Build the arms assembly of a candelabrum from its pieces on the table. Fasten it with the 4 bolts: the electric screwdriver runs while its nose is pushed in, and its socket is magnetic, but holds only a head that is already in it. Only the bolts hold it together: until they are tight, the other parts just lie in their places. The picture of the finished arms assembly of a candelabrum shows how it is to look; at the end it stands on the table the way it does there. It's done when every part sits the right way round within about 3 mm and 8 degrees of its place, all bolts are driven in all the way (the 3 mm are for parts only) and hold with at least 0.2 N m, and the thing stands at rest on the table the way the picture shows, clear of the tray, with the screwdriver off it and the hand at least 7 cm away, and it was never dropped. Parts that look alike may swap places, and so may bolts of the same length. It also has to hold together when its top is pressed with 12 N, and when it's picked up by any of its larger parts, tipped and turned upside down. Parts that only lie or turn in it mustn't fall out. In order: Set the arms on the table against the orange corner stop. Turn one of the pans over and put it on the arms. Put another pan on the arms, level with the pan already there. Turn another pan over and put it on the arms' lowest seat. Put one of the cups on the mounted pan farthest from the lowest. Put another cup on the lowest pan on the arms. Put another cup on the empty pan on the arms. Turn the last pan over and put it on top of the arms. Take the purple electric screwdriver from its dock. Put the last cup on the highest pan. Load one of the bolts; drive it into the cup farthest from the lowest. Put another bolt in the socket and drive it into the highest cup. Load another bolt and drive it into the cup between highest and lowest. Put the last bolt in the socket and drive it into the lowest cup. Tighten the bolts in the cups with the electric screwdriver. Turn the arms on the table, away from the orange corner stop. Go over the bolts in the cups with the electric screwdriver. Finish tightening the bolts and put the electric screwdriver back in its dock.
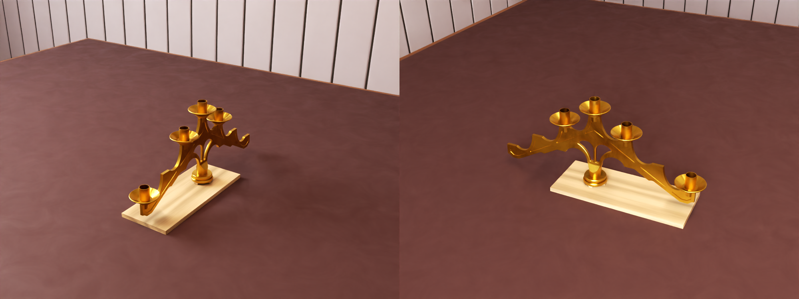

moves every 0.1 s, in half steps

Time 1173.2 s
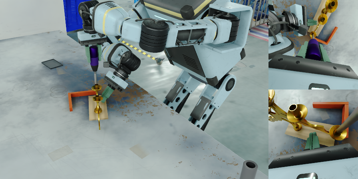C529 R463670526442571460444501583000e460639617 L457629542502600499408502461036e517585498

hold
hold
hold
hold
hold
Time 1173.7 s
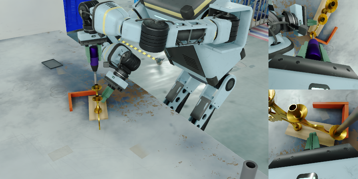C529 R463670526442571460444501583000e460639617 L457629542502600499408501461036e517585498

hold
hold
hold
hold
hold
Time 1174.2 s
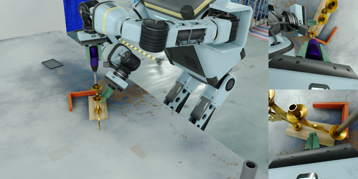C529 R463670526442571460444500583000e460639617 L457629542502600499408501461036e517585498

hold
hold
hold
hold
hold
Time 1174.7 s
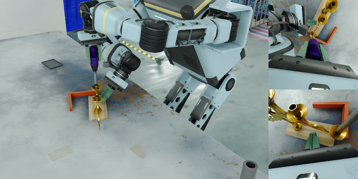C529 R463670526442571460444500583000e460639617 L457629542502600499408501461036e517585498

hold
hold
hold
hold
hold
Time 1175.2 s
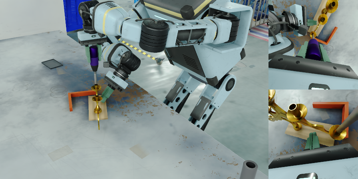C529 R463670526442571460444500583000e460639617 L457629542502600499408501461036e517585498

hold
hold
hold
hold
hold
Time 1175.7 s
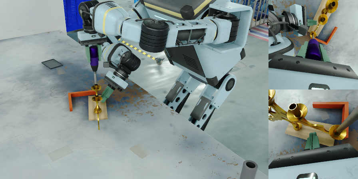C529 R463670526442571460444500583000e460639617 L457629542502600499408501461036e517585498

hold
hold
hold
hold
hold
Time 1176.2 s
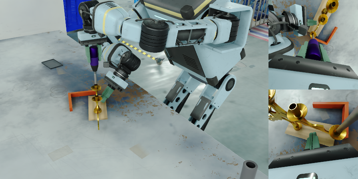C529 R463670526442571460444500583000e460639617 L457629542502600499408501461036e517585498

hold
hold
hold
hold
hold
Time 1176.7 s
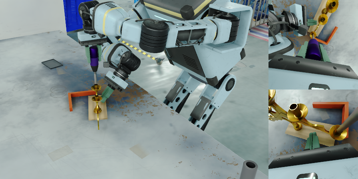C529 R463670526442571460444501583000e460639617 L457630542502600499408501461036e517586498

hold
hold
hold
hold
hold
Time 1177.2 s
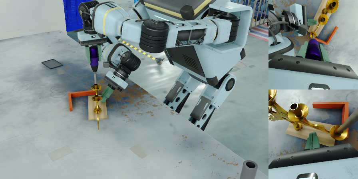C529 R463670526442571460444501583000e460639617 L456630542502600500408501461036e517586497

hold
hold
hold
hold
hold
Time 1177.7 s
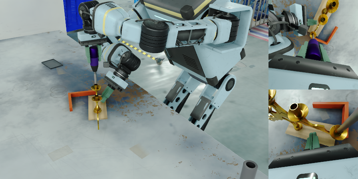C529 R463670526442571460444501583000e460639617 L456630542502600500408501461036e517586497

hold
hold
hold
hold
hold
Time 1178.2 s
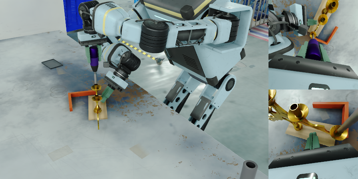C529 R463670526442571460444501583000e460639617 L457630542502600500408502461036e517586497

hold
hold
hold
hold
hold
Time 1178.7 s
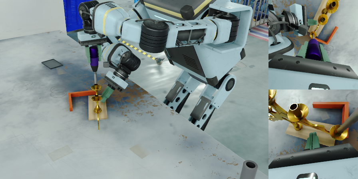C529 R463670526442571460444501583000e460639617 L456630542502600500408501461036e517586497

hold
hold
hold
hold
hold
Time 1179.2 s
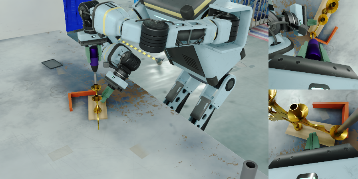C529 R463670526442571460444501583000e460639617 L457630542502600500408502461036e517586498

hold
hold
hold
hold
hold
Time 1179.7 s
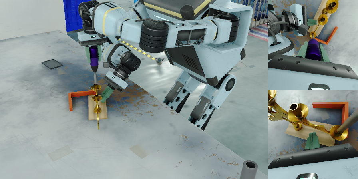C529 R463670526442571460444501583000e460639617 L457630542502600500408502461036e517586498

hold
hold
hold
hold
hold
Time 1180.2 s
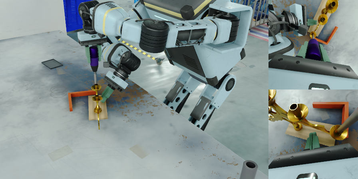C529 R463670526442571460444501583000e460639617 L456630542502600500408501461036e517586497

hold
hold
hold
hold
hold
